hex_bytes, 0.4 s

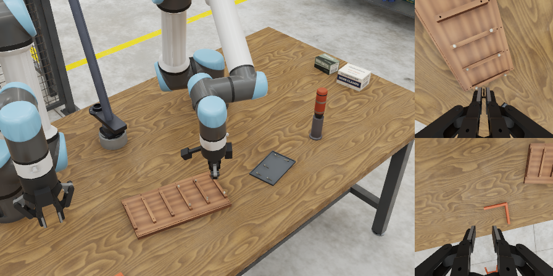R -382 839 766, 0 100 -1, 91 0 42, 30. L -3 1025 1105, 1 98 19, -5 -19 98, 6. Camera 1140, -2 63 78, 100 2 0

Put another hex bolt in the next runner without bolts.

8007FF800800800800A60C065FC7C18644FA569FFF
